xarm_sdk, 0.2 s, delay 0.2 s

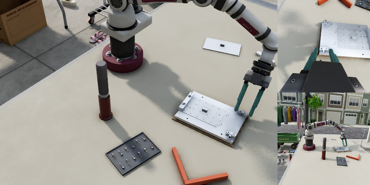R 534 25 34, 6 -58 -81, -99 -10 -1, 39. Camera 716 -785 821, -45 57 -69, 77 63 1
arm.set_servo_cartesian([534.2, 25.4, 34.1, -179.6, -35.7, -84.4])
arm.set_gripper_position(414)

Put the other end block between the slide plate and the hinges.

arm.set_servo_cartesian([531.2, 45.1, 51.4, -179.6, -35.7, -83.2])
